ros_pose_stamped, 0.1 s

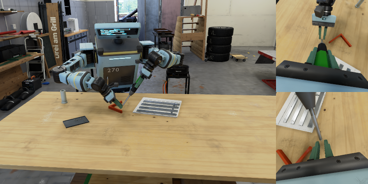R 550 -76 84, 5 63 -77, 100 -9 0, 16. L 559 33 219, -5 -58 -82, -98 20 -8, 33. Base. Camera 1881 -287 681, -91 23 -35, 25 97 -2
right_pose: {position: {x: 0.5501, y: -0.0761, z: 0.0836}, orientation: {x: -0.694, y: -0.637, z: -0.247, w: 0.227}}
right_gripper: {position: 0.0157}
left_pose: {position: {x: 0.5593, y: 0.0334, z: 0.2193}, orientation: {x: 0.594, y: -0.746, z: 0.219, w: 0.209}}
left_gripper: {position: 0.0327}
base: {forward: 0.0000, left: 0.0000, turn_left: 0.000}

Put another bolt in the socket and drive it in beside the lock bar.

right_pose: {position: {x: 0.5494, y: -0.0792, z: 0.0856}, orientation: {x: -0.694, y: -0.637, z: -0.247, w: 0.227}}
right_gripper: {position: 0.0137}
left_pose: {position: {x: 0.5590, y: 0.0365, z: 0.2232}, orientation: {x: 0.593, y: -0.745, z: 0.220, w: 0.209}}
left_gripper: {position: 0.0001}
base: {forward: -0.0001, left: -0.0002, turn_left: 0.000}
